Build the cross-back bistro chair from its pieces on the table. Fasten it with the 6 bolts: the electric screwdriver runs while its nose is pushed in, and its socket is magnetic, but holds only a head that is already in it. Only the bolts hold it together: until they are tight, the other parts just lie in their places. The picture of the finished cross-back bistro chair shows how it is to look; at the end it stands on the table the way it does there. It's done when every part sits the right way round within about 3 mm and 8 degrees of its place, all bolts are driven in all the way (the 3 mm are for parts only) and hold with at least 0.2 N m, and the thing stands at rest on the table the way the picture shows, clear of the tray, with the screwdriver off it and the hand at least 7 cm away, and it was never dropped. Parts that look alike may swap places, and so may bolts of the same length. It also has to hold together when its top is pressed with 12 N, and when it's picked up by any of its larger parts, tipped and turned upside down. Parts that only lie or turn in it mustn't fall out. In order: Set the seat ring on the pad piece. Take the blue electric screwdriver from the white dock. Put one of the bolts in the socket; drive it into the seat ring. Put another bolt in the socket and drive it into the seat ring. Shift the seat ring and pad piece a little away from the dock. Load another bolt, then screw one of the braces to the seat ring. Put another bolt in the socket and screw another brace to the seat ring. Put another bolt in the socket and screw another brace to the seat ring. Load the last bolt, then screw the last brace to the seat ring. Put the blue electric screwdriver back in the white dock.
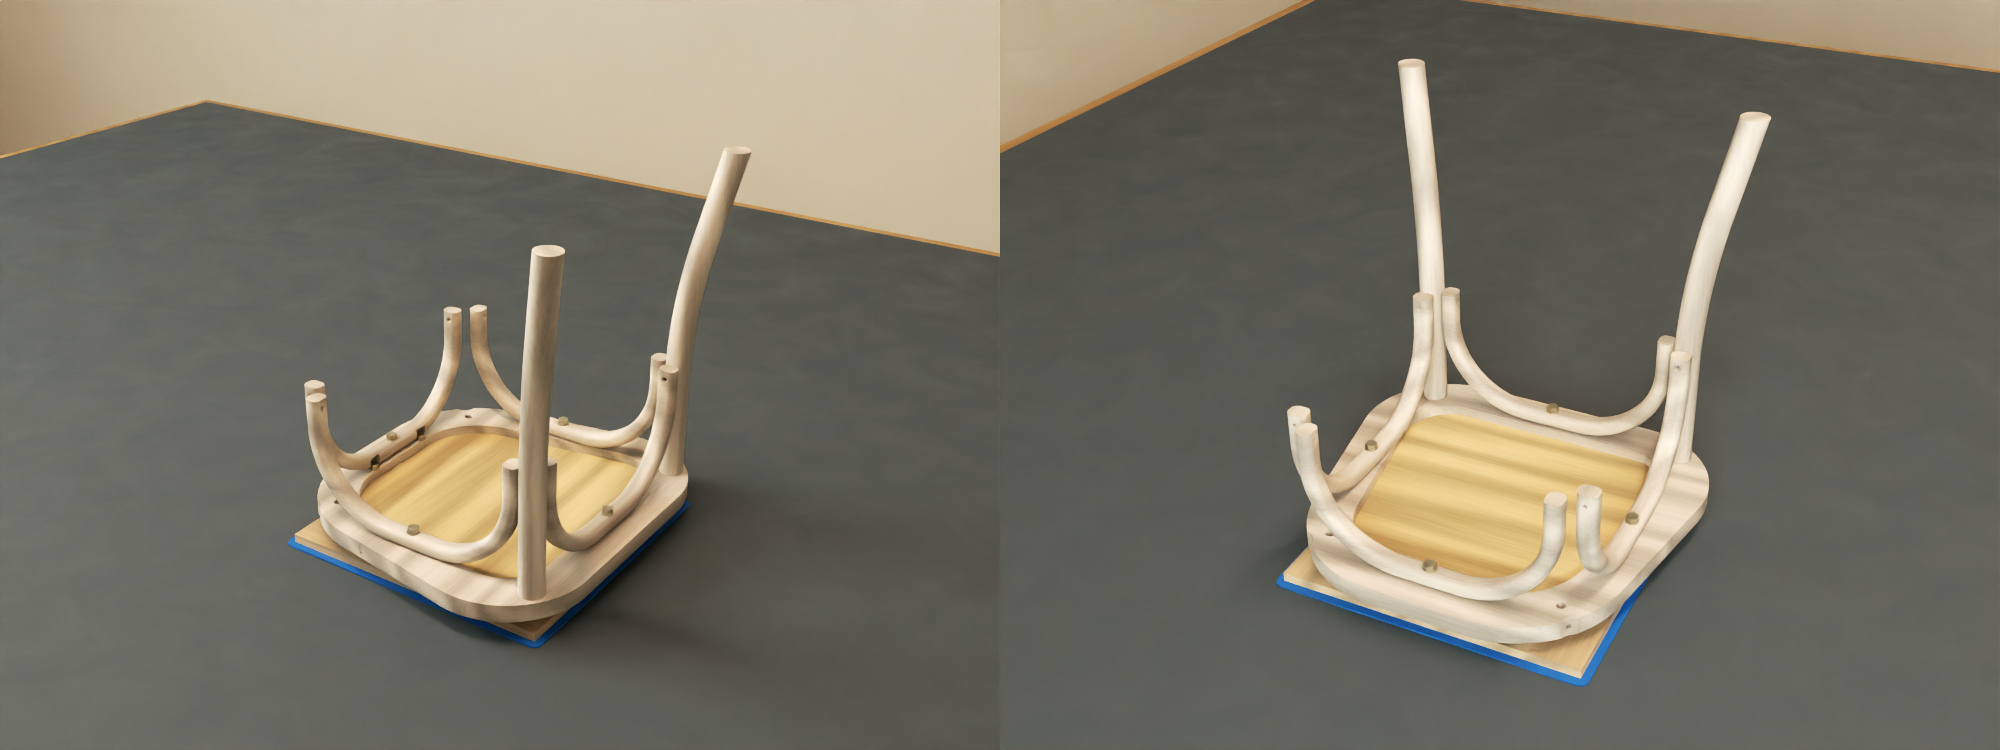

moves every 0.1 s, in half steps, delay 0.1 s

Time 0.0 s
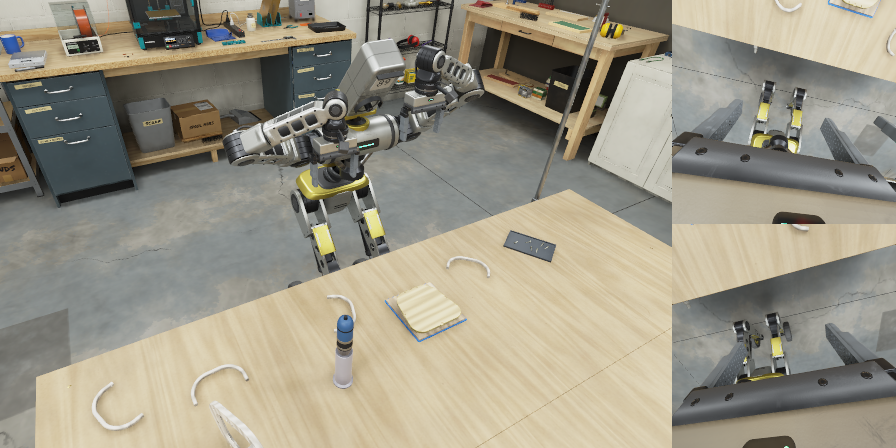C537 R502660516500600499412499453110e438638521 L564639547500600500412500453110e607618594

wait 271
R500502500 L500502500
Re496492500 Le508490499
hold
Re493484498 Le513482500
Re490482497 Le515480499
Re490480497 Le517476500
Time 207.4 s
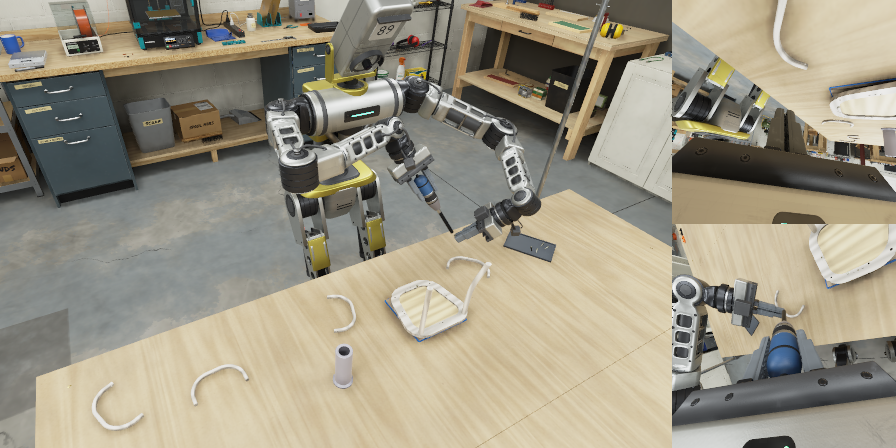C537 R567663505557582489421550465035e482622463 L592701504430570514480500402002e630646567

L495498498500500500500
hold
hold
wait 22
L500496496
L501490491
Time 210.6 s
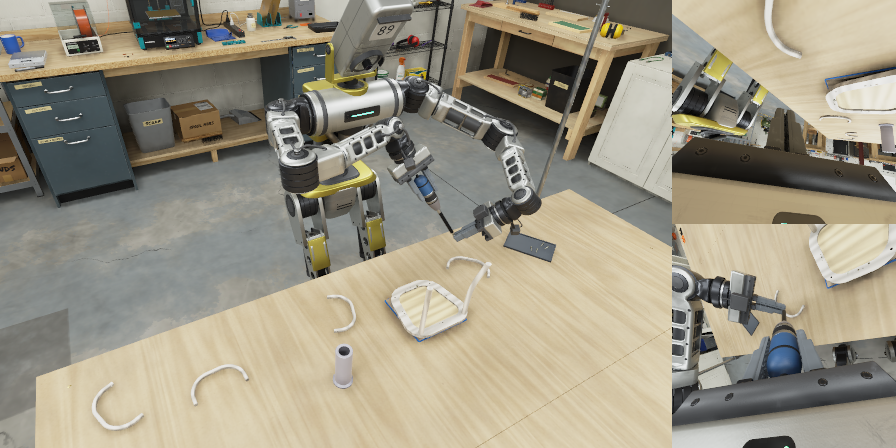C537 R567663505557582489421550465035e482622463 L590697501430570514480500402002e629645564

L500498500
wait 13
L498498501
L494496502
L494494502
R500498500498498501500
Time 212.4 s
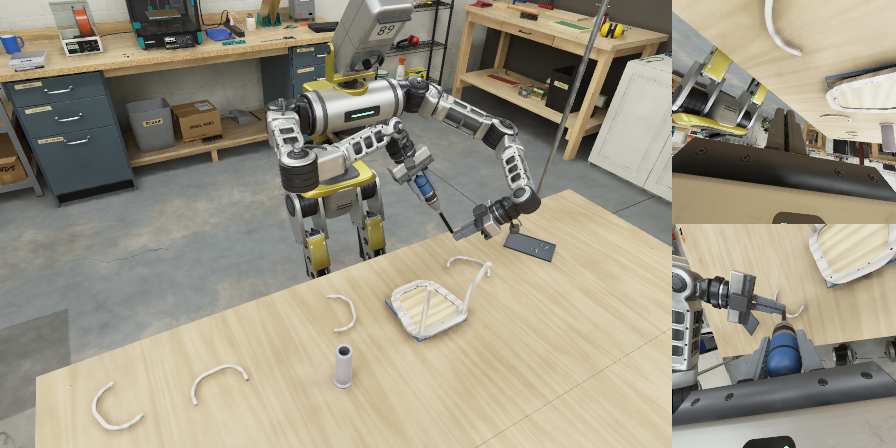C537 R567663505557582489421550465035e482622463 L590696501430570514480500402002e629645564

R500498500494492500500 L498496501502498506500
R500498500488484502500 L497496499503500514500
R500500500474464505500e498478501 L496496500504500516500
R500502500462444507500 L496496501503500514500
R500500500457434510500 L496496501503500514500
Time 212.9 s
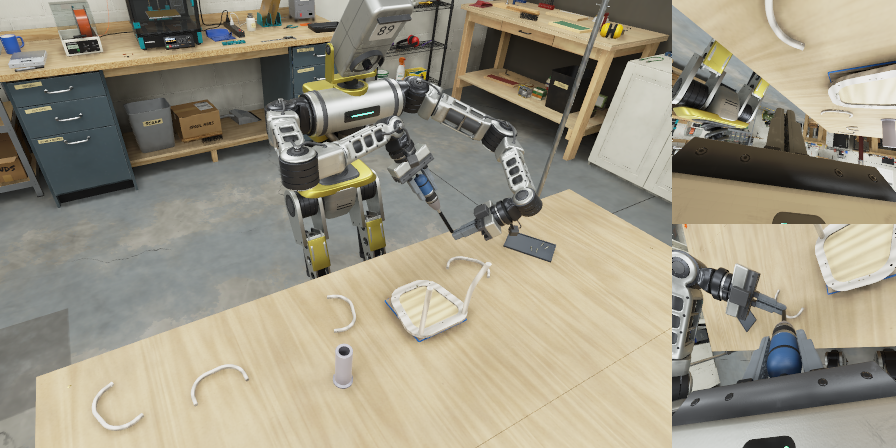C537 R567663505557582488426544449035e482619464 L589696501425564515481500402003e629647564

R500500500457436510500 L496494501503500514500
R500500500467454508500e503474503 L496496501502500510500
R500500500484480504500
R500500500510518498500 L500498500
R499502498533552492500
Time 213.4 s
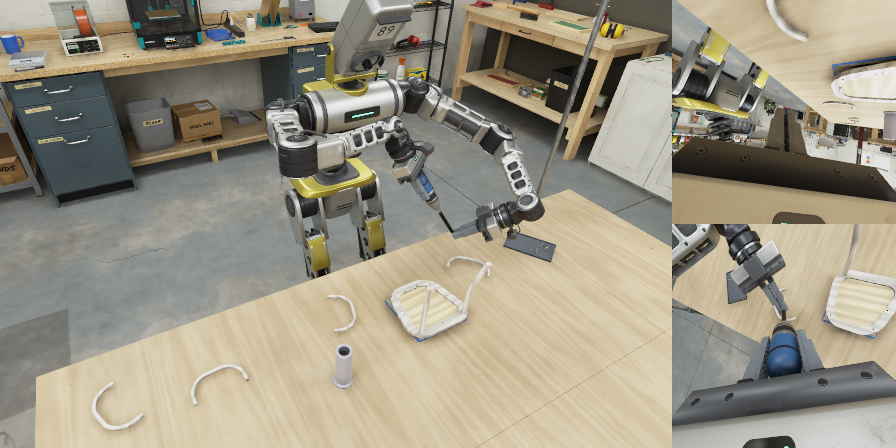C537 R567663506557582489457518412035e482613464 L589695501419557515481500402002e628648563

R499502498552576490500
R499500498559588487500e499536498
R499500498563592485500 L498498501e502496499
R499500498563592485500
R499498498557586488500
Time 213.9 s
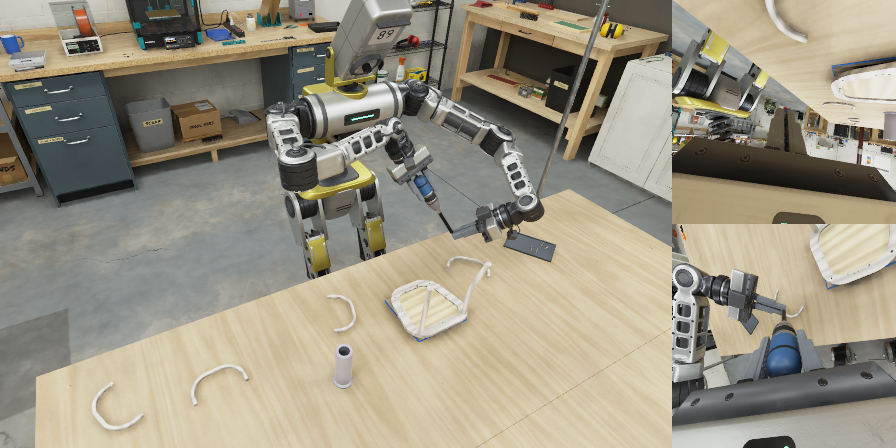C537 R567663505557582489419553473035e482622463 L589695501419557516481500402002e628649563

R500504500552574490500
R502500499534548494500
R502500499512518498500 L498498501
R503500501484480504500
R503500501464450507500 L496498501
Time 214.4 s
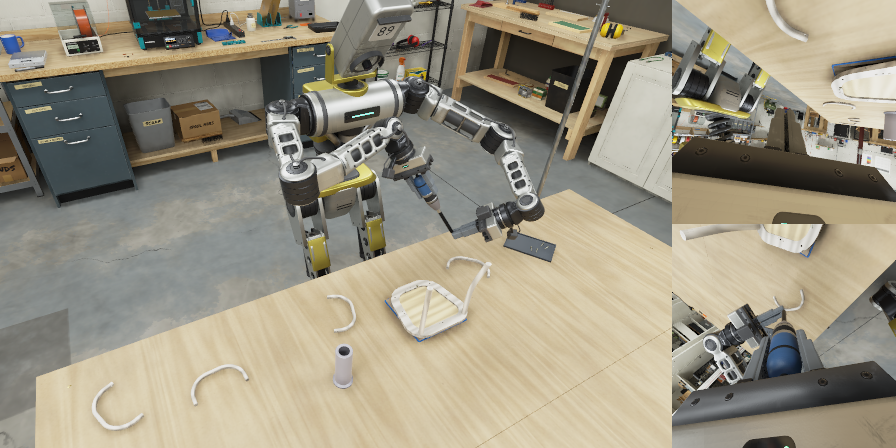C537 R567663505557582490426556537035e482629463 L588695501420557516481500402002e628648563

R502500499454434508500
R502500499454434508500 L496496500
R502500499460446508500e500468500
R502500499470460505500 Le499500498
R502500499484478502500
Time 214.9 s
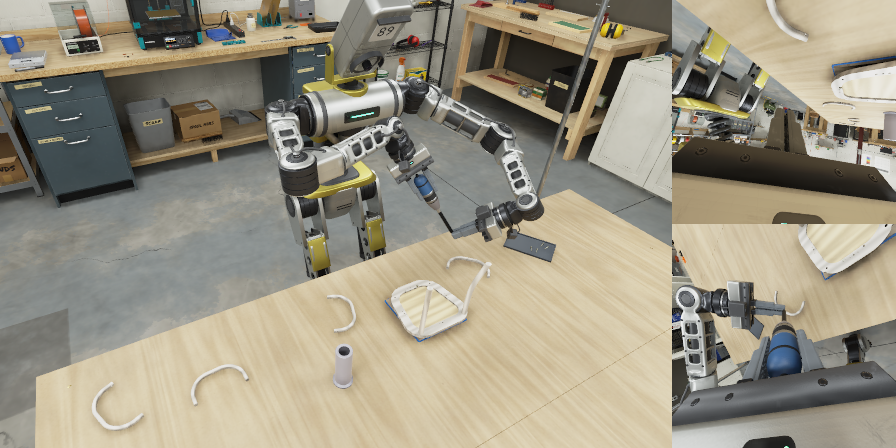C537 R567663505556582489418553477035e482622463 L588695501420557515481500402002e628649563

R502498499494492500500
R502504499
hold
hold
hold
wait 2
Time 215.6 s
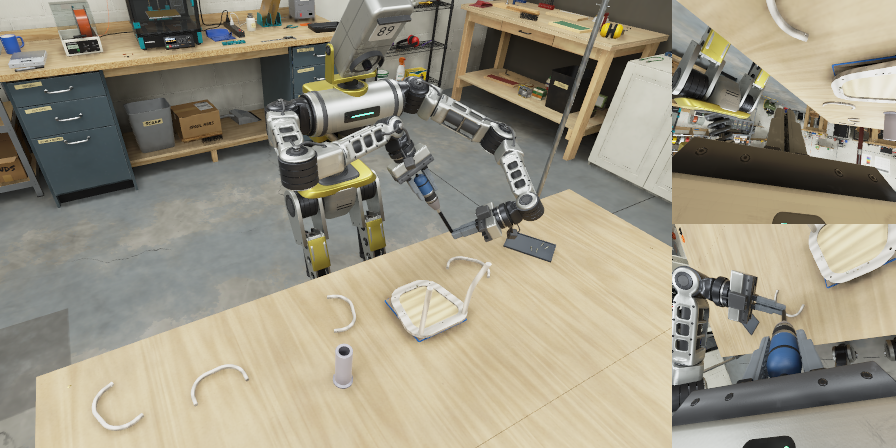C537 R567663505556582489421550465035e482620463 L588695501420557515481500402002e628648563

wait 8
L496498500500502500514
L498500501500502500510
hold
L508504499
L512504498
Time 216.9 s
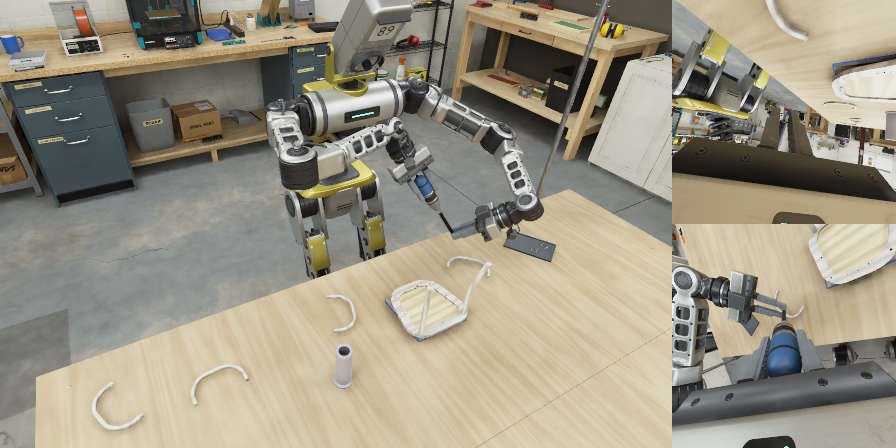C537 R567663505556582489421550465035e482620463 L588695501420557516480500402012e628648563

L520500497
L530490493
L530488493
L519490495
L509494497
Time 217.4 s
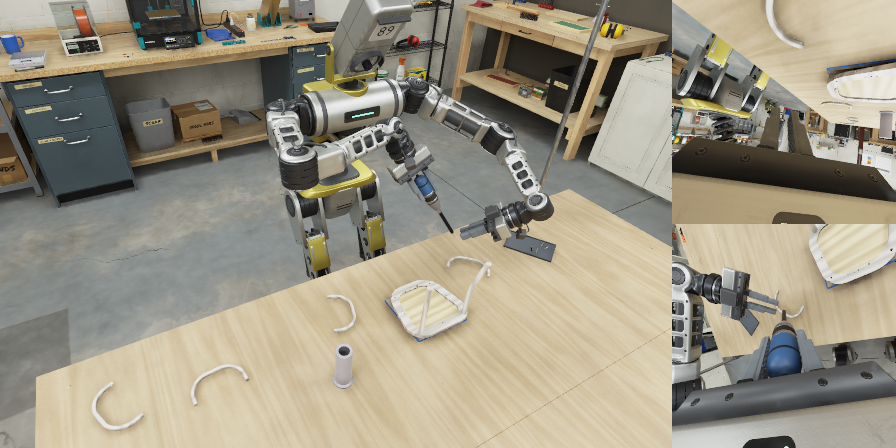C537 R567663505557582489421550465035e482620463 L594693500420557516480500402012e628647561

L504498499
hold
hold
hold
hold
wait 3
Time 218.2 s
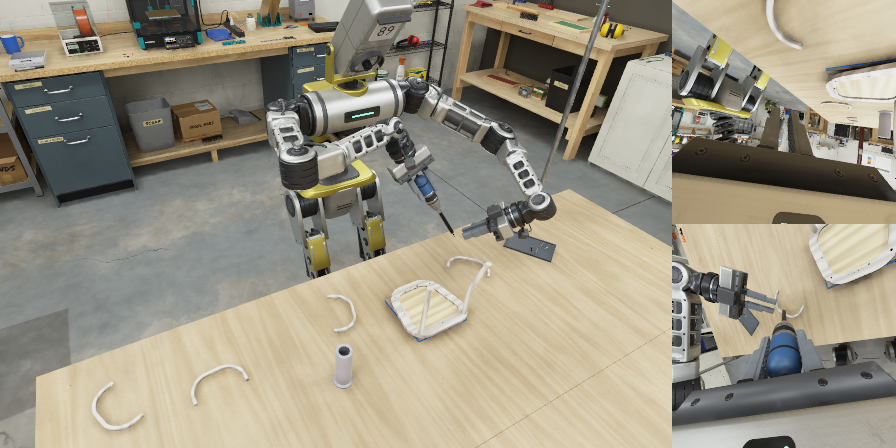C537 R567663505557582489421550465035e482620463 L595693500420557516480500402012e628647561

hold
hold
hold
hold
hold
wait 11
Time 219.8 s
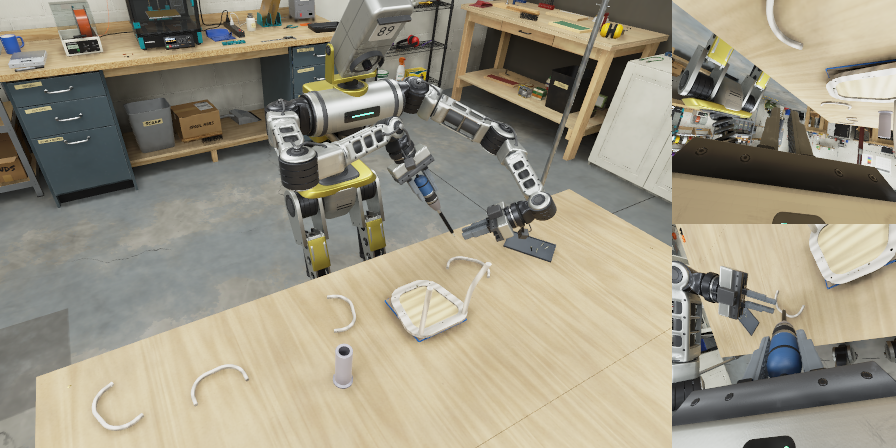C537 R567663505557582489421550465035e482620463 L595693500420557516480500402012e628647561

R497496497
R490488491
R482488475498496505500
R475502443495484521500
R473518420494474536500
R470528419495468544500
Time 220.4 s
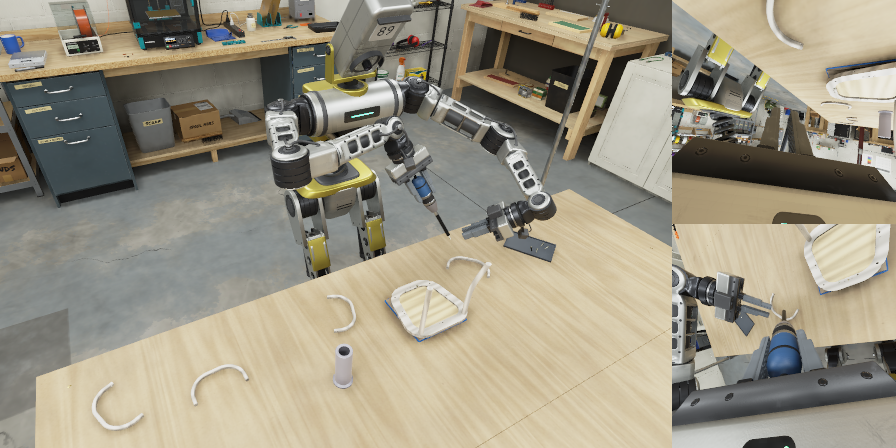C537 R564662499551585490420543460035e477618462 L595693500420557516480500402012e628647561

R471530426495464549500
R468528424496460548500
R467530423501460544500
R468536420502468535500
R478536434501476525500
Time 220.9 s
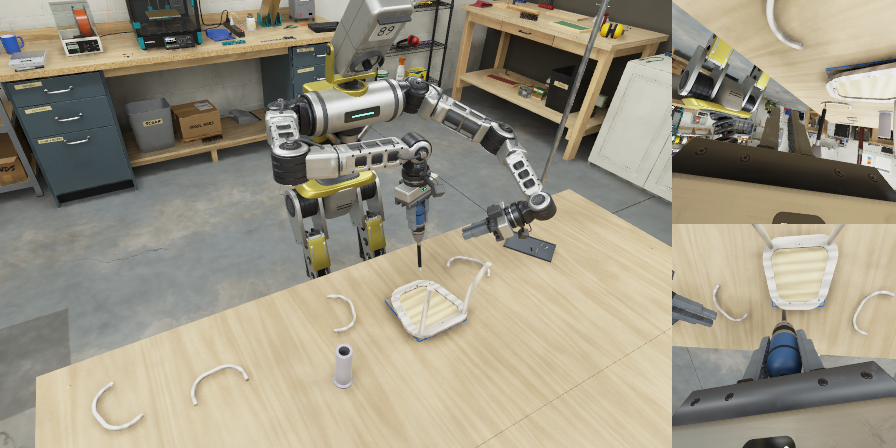C537 R556670477512599498427508432035e479617463 L595693500420557516480500402012e628647561

R491526465500488513500
R499516492
hold
hold
R500498500500500500500
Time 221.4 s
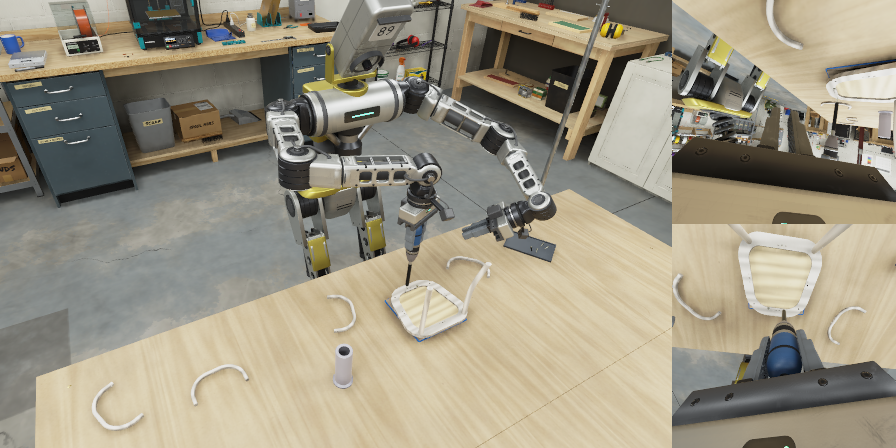C537 R553677468500600500434500425035e481620463 L595693500420557516480500402012e628647561

hold
hold
hold
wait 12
R499500503
R498504505
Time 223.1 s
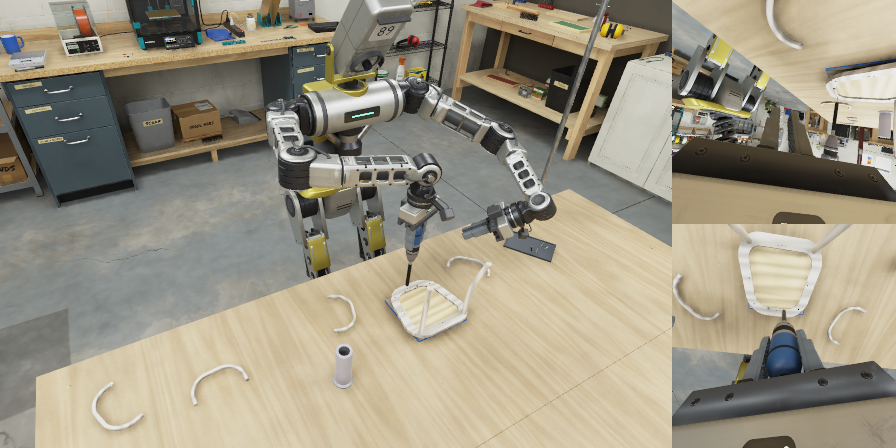C537 R553677468500600500434500425035e481620463 L595693500420557516480500402012e628647561

R498508505
R498508501
R500504500
R500500500
hold
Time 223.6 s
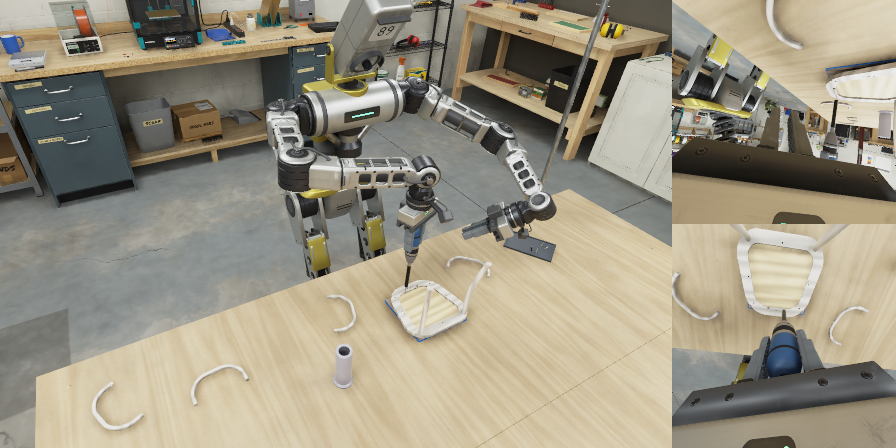C537 R553679469500600500434500425035e481621463 L595693500420557516480500402012e628647561

hold
hold
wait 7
R500500500
R499502498
hold
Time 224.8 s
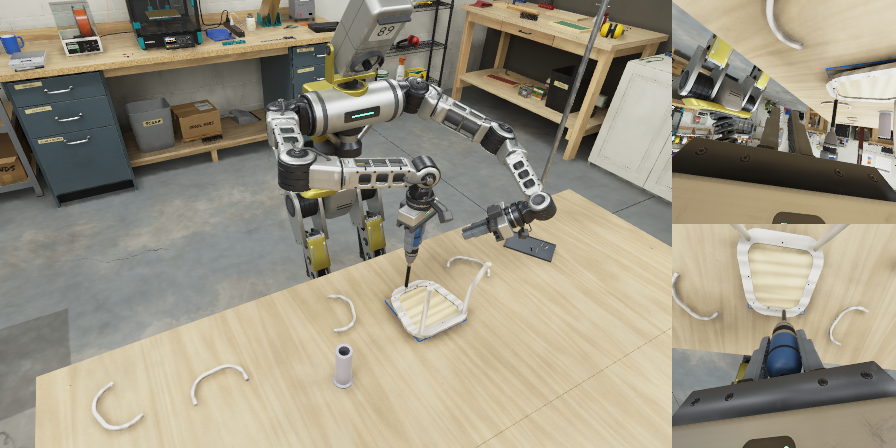C537 R553679469500600500434500425035e481621463 L595693500420557516480500402012e628647561

R499500503
hold
R498498501
R497498499
R501500497
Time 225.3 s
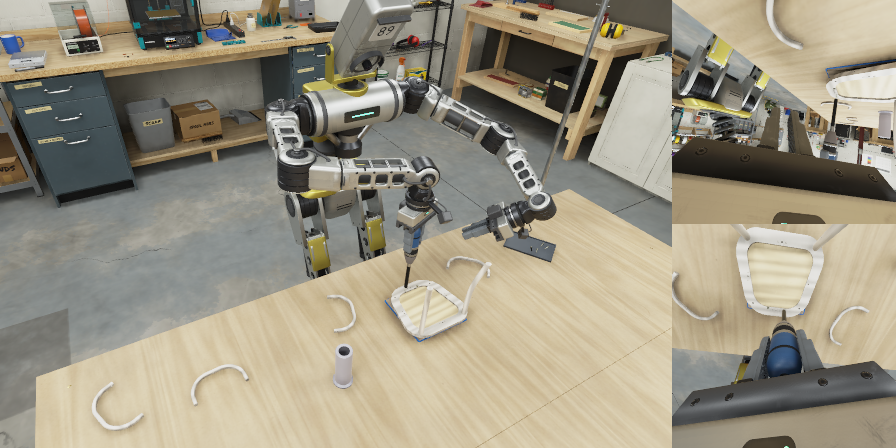C537 R552680469500600500434500425035e481621463 L595693500420557516480500402012e628647561

hold
R501498504
R498498505
R496498500
R499498496
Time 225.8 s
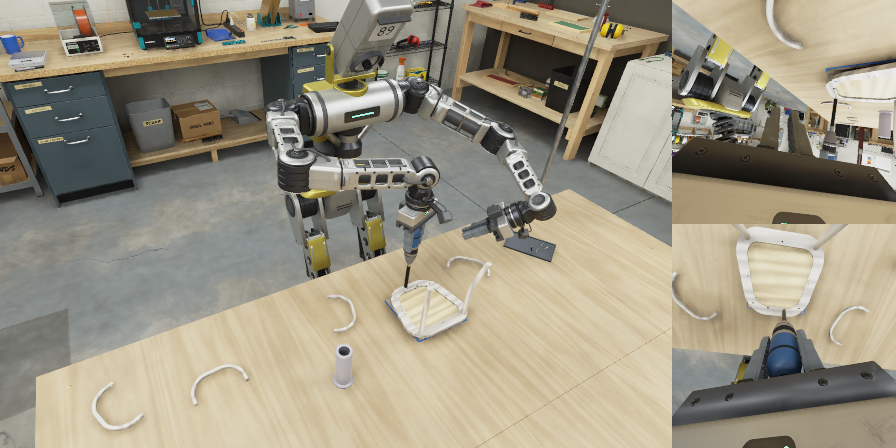C537 R552680469500600499434500425035e481621463 L595693500420557516480500402012e628647561

R504500499
hold
R500500504
R495500504
R496502500
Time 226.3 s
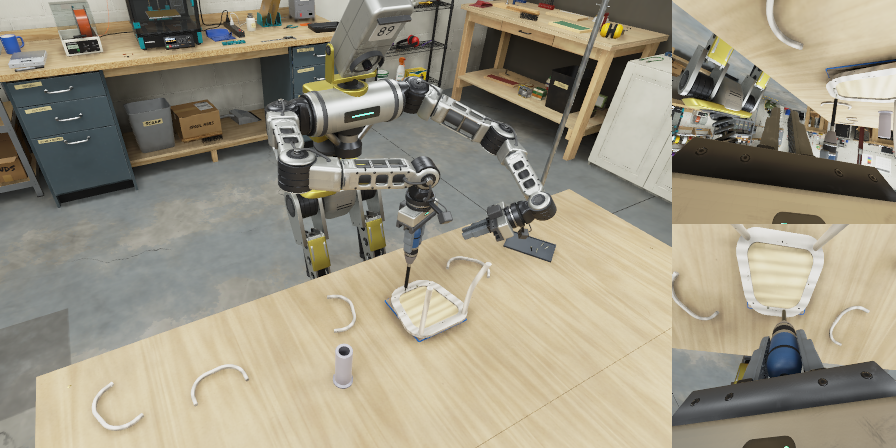C537 R552680469500600499434500425035e481622463 L595693500420557516480500402012e628647561

R499502498
R501500497
hold
hold
hold
hold
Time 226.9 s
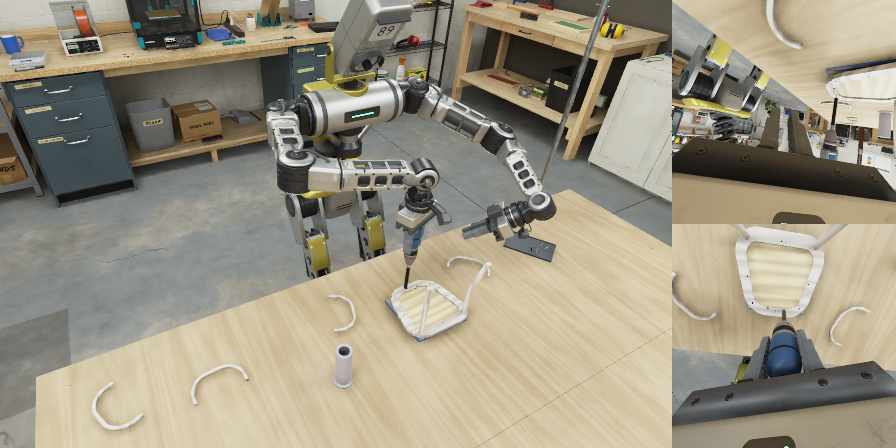C537 R552681469500600500434500425035e480622463 L595693500420557516480500402012e628647561

hold
R500500500
R500504500
R500506500
R500504500
R500504500
R500504500
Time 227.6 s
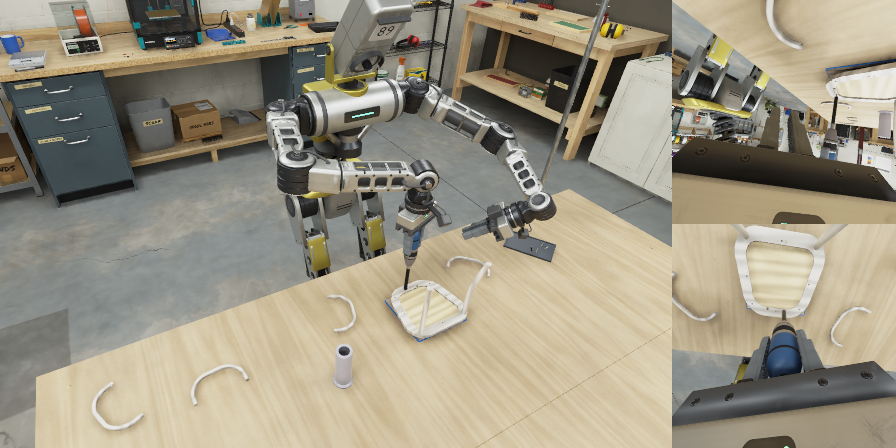C537 R552682469500600500434500425035e480623463 L595693500420557516480500402012e628647561

R499506498
R499510498
R500512500
R500512500
R500512500
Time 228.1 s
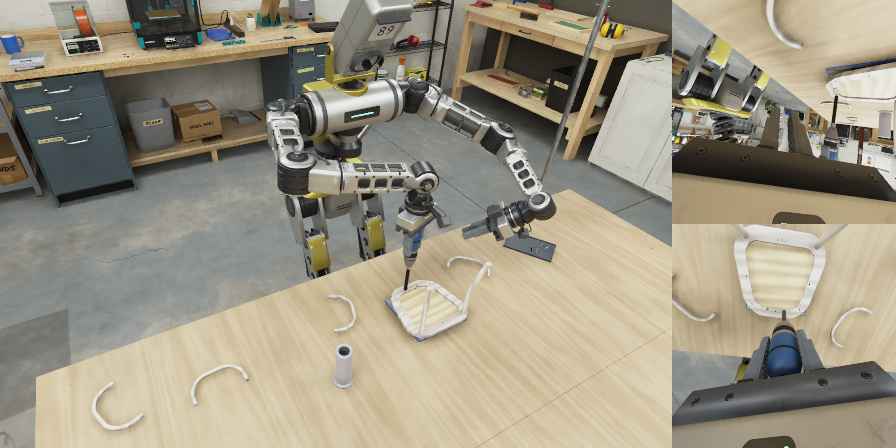C537 R553683469500600500434500425035e481623463 L595693500420557516480500402012e628647561

hold
hold
R500510500
R501512502
hold
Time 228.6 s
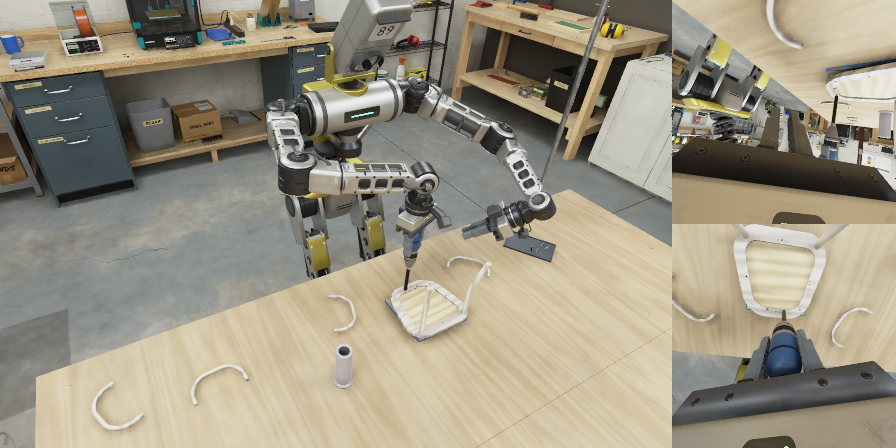C537 R553683469500600500434500425035e481623463 L595693500420557516480500402012e628647561

hold
R500512500
R500512500500500500500
hold
hold
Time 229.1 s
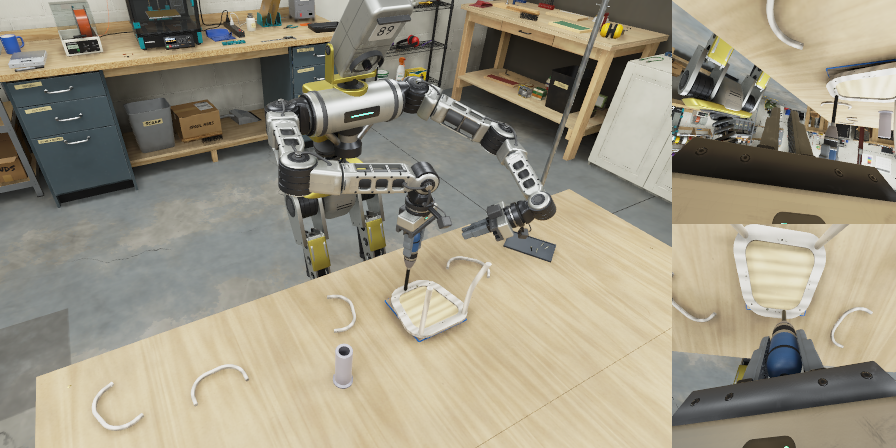C537 R553683469500600499434499425035e481623463 L595693500420557516480500402012e628647561

hold
R499512498
hold
hold
hold
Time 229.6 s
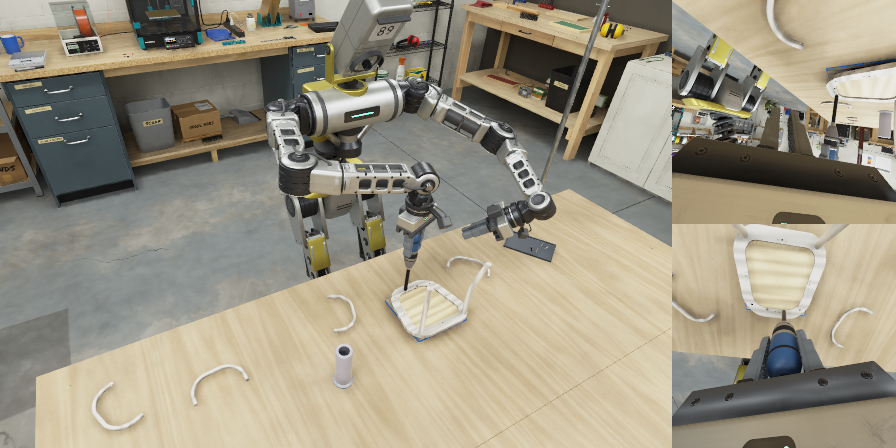C537 R553683469500600499434499425035e481624463 L595693500420557516480500402012e628647561

hold
R498510501
hold
R498512501
hold
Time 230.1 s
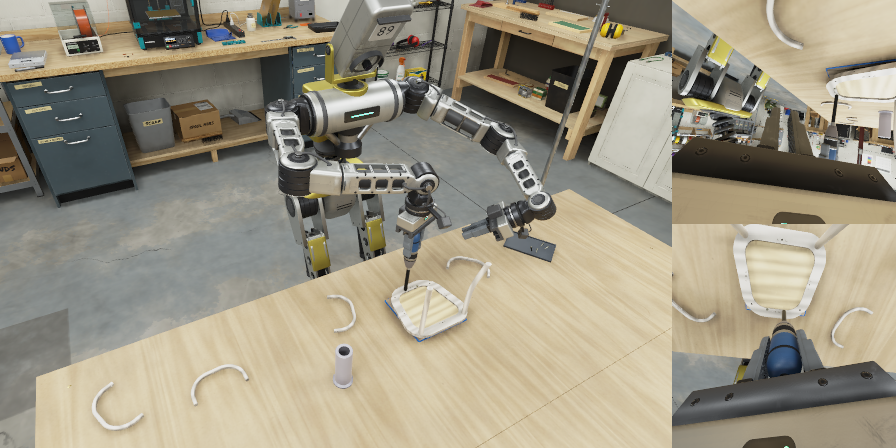C537 R553684469500600499434499425035e481624463 L595693500420557516480500402012e628647561

R500510500
hold
R499510498
hold
hold
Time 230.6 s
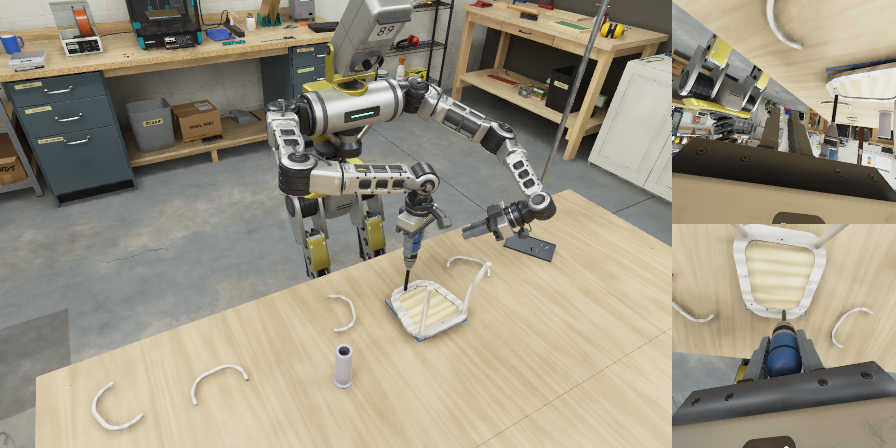C537 R553684469500600499434499425035e481624463 L595693500420557516480500402012e628647561

hold
R499510498
hold
R499512498
hold
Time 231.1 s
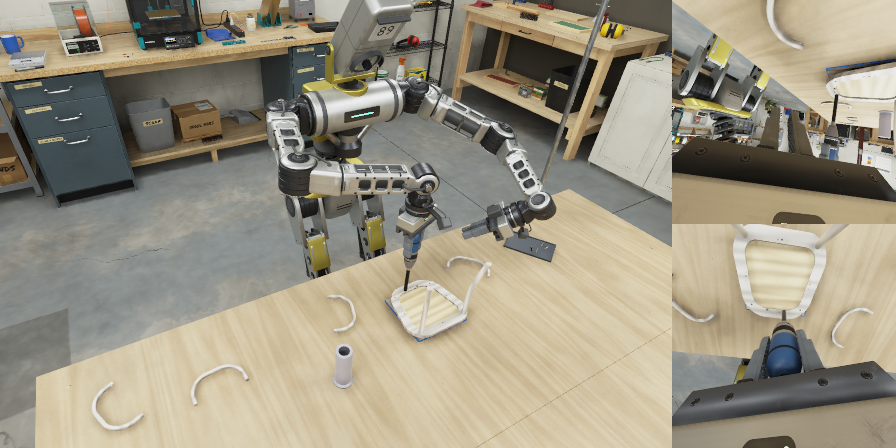C537 R553684469500600500434500425035e481624463 L595693500420557516480500402012e628647561

hold
hold
hold
R498510501
hold
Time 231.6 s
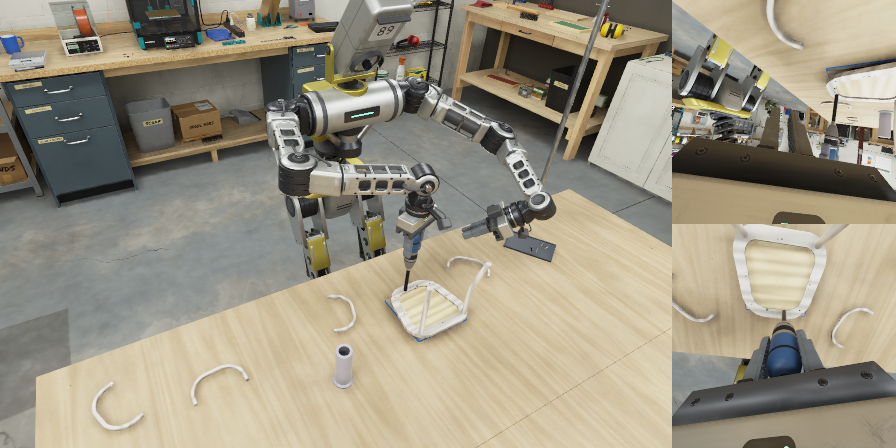C537 R553684469500600500434500425035e481624463 L595693500420557516480500402012e628647561

hold
R499510498
hold
hold
R499512498
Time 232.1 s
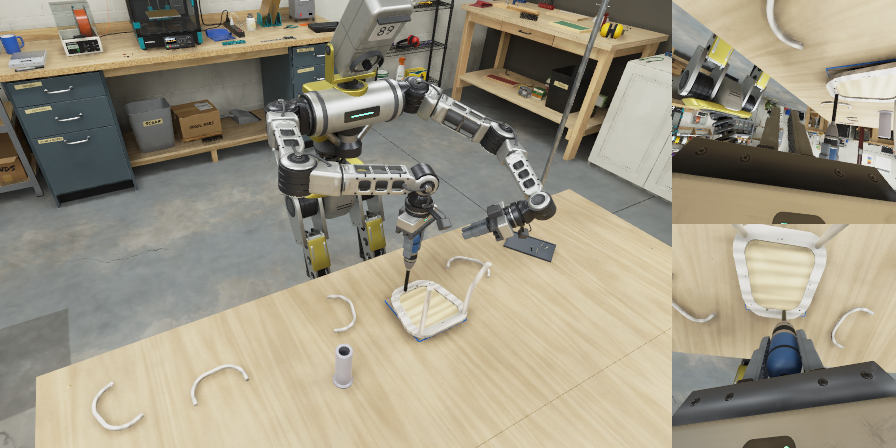C537 R553684469500600500434500425035e481624463 L595693500420557516480500402012e628647561

hold
hold
R498510501
hold
hold
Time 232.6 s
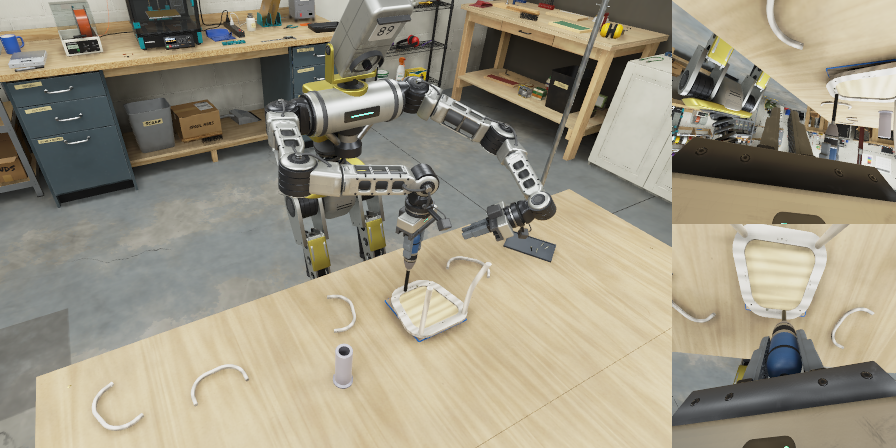C537 R553684469500600500434500425035e481624463 L595693500420557516480500402012e628647561

R498512501
hold
hold
hold
hold
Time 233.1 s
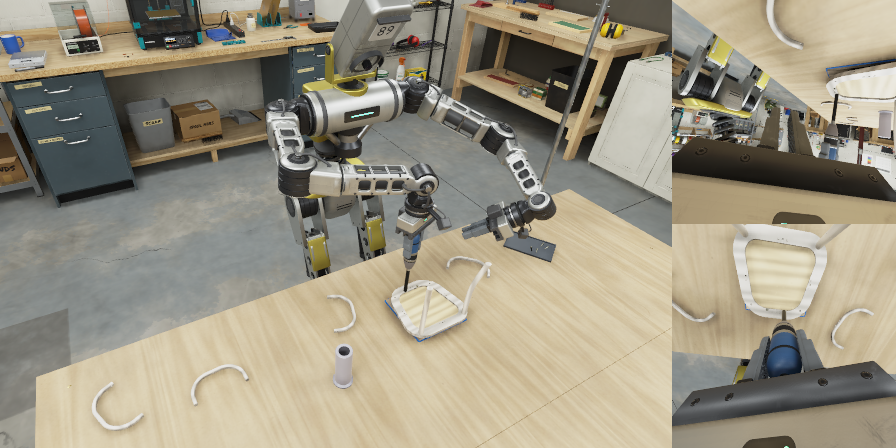C537 R553684469500600499434499425035e481624463 L595693500420557516480500402012e628647561

hold
hold
R498510501500498500500
R498506501500492500500
R500502500498486501500
R500498500
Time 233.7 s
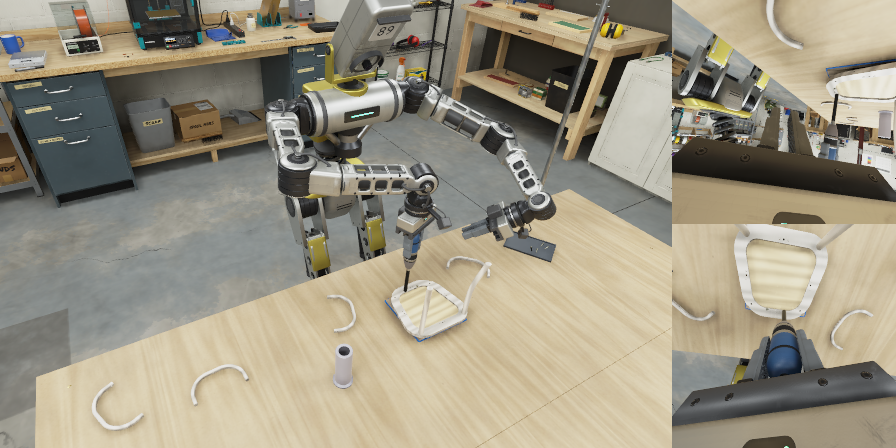C537 R553684469500600499437499423035e481624463 L595693500420557516480500402012e628647561

R498498501
R498496501500498500500
R498494501
R500490500
R500488500
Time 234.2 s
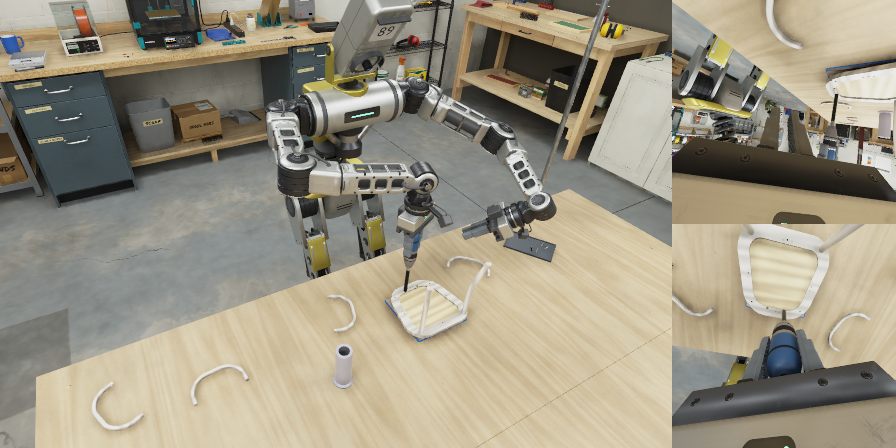C537 R553683469500600499440499420035e481624463 L595693500420557516480500402012e628647561

R500490500e503488501
hold
hold
hold
hold
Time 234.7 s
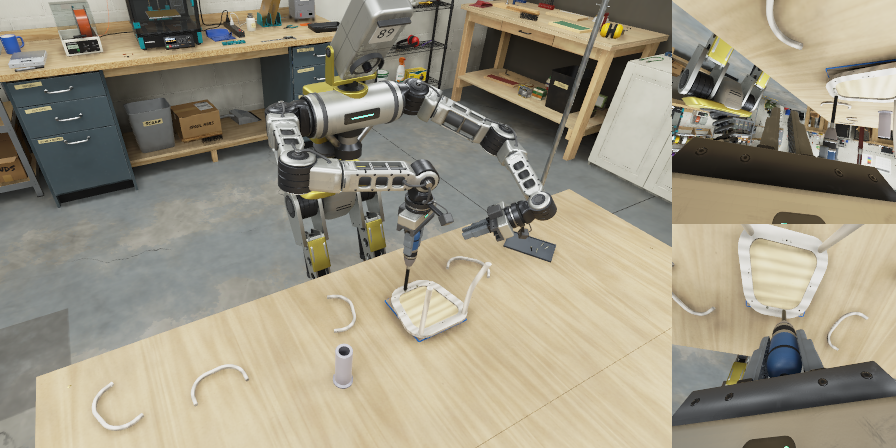C537 R552682469500600499440499420035e481622463 L595693500420557516480500402012e628647561

hold
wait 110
R500494500 L508490497
R500488500 L517478494497502499504
R492474496 L529466487483510495500
R482462492 L539460479466522489507
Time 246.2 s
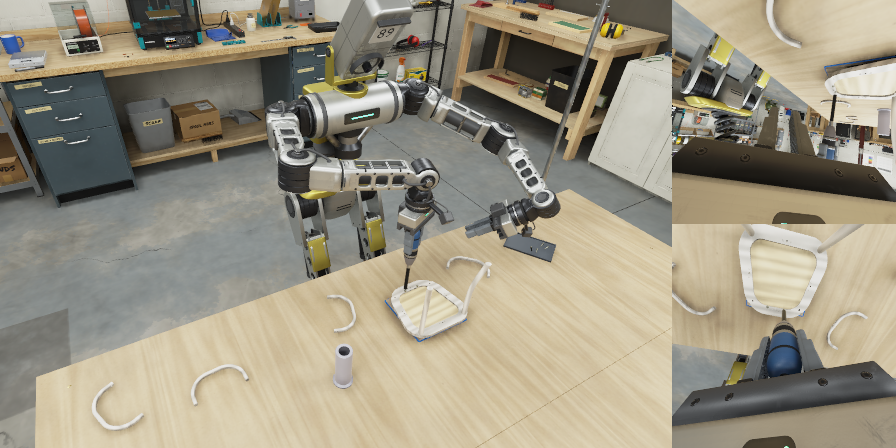C537 R552681469500600499440499420035e481622463 L598690499420558516479498402016e628646560

R460454483497506499500 L539460473456532484500
R438452476493510498500 L533464469453536481506
R423450469489516498500 L529468470454536480500
R415454465484522497500 L528470473459538481506
R408456464482528496500e403474510 L531472474461540480500
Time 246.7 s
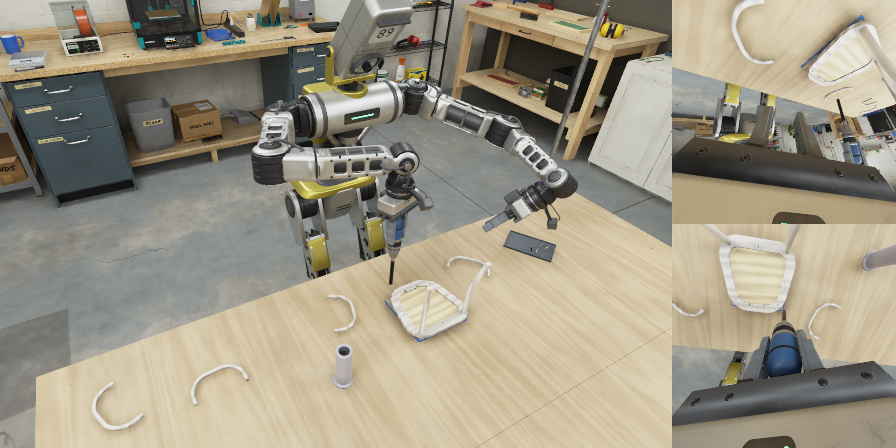C537 R538668463502600492432495427035e467616462 L607680491435575511448467421035e628639557

R401456462478530493500 L530472472461542480506e497468486
R396458461478532491500 L530472472463544480500
R398458459477534489500 L530474472466546476500
R397458457479534489500 L531474467468548476500
R397456457478532487500 L532468465470548477500
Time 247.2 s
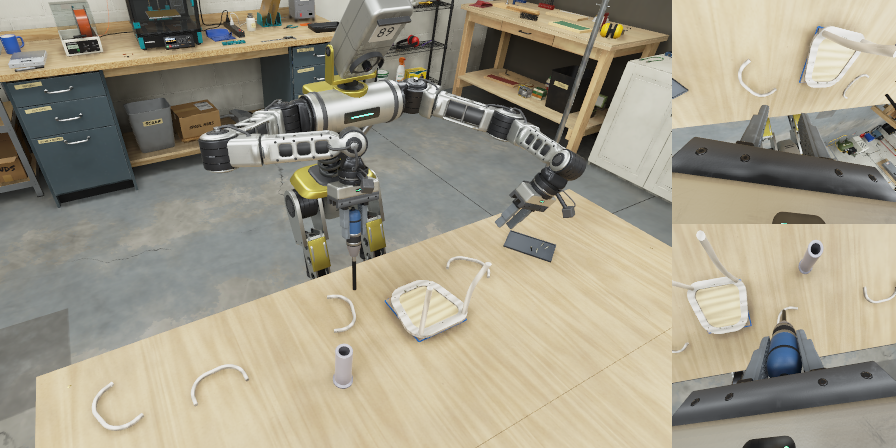C537 R511657452505596471413490451035e439612467 L616673484456590506416461463041e627632552

R398458459478530487500 L536462463475546477500
R399460458480530486500 L539460462477544479505
R402460459482526485500 L534466466486530486500
R406458460482522485500 L523474477495512493497
R410456465486518490500 L511486490
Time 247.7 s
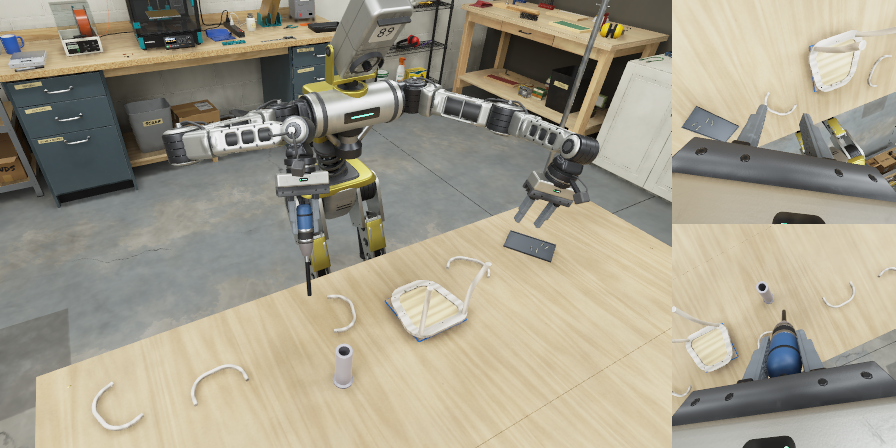C537 R483646440508588453403496478035e414617482 L625663475473596501404473502046e622623544

R414456468491512493500 L505496496
R433466475 L502500499
R456480484497502499500
R480492492
R494496496
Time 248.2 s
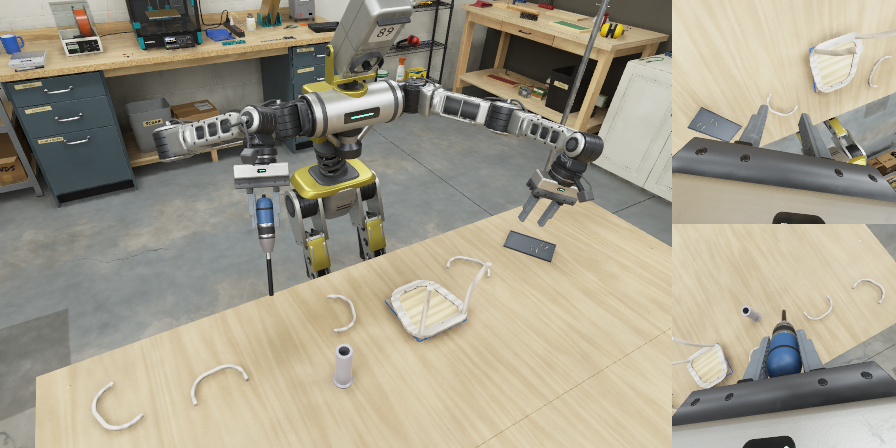C537 R466638433508584447401500485035e404621494 L626662474473596501404473502043e620622541

R500498500
hold
hold
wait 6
R496498501 L497500497 B500500493
R481498507500504500500 L486500486498504501500 B500500479
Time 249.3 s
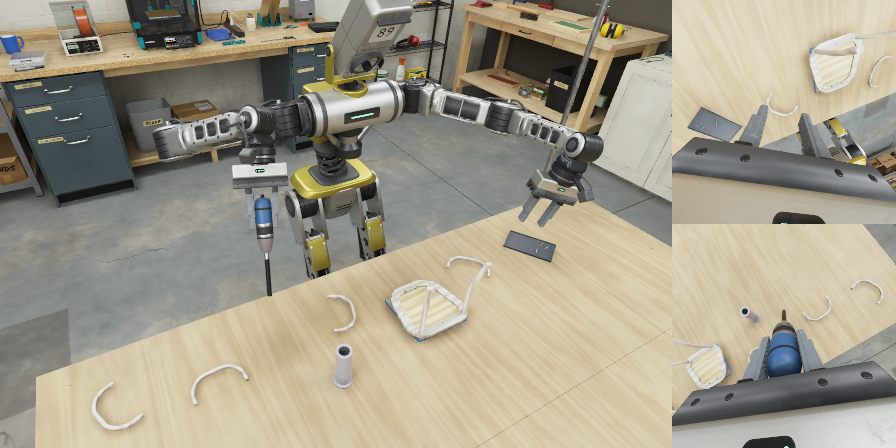C537 R465638433508584447401500485035e404621494 L626662474473596501404473502043e620622541

R456498514500508500500 L468498465498510501500 B500500461
R440498522499512498500 L452498451500512500500 B500500447
R439498526499514498500e479526542 L447498454501512497500 B500500439
R456498525500510500500 L459500470499510498500 B500500439
L483500487 B500500447
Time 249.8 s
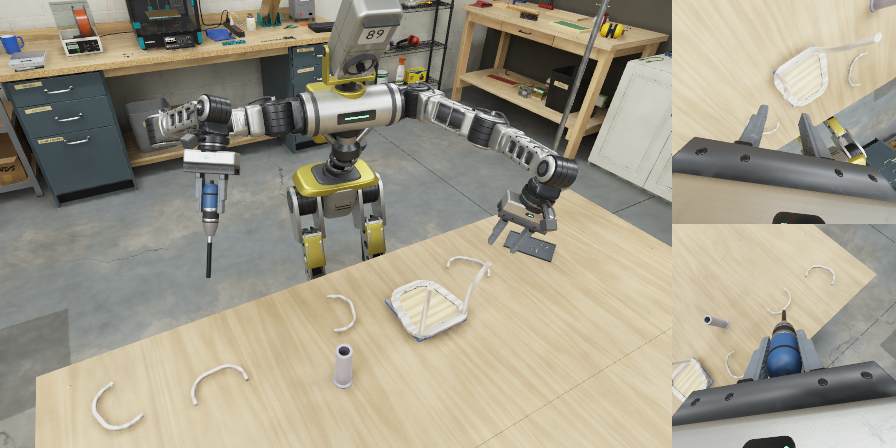C537 R430639449494584447401501512035e389625519 L595662446474596508408473527043e601620516

R511496496501498502500 L510500505500498500500 B500500460
R534498477501492502500 L537502520500492500500e558502525 B500500478
R551498464498488501500e510480458 L559502532500488500500
R556498462498488501500 L562500537501486502500
R543498472500492500500 L546500528501490502500
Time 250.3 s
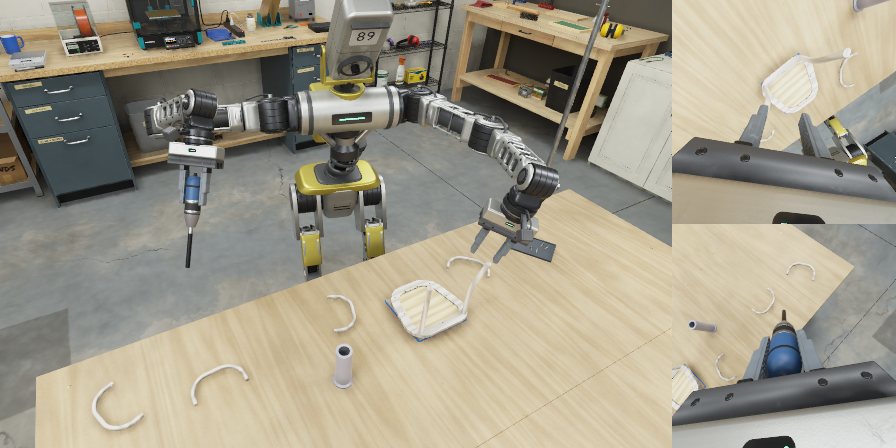C537 R424638453491584447401500516035e384624530 L590662442475596509409474532043e599620508

R520500486500496500500 L523502515500494500500
R507498495
L501498504
R500496500500498500500
R500498500 L502500499
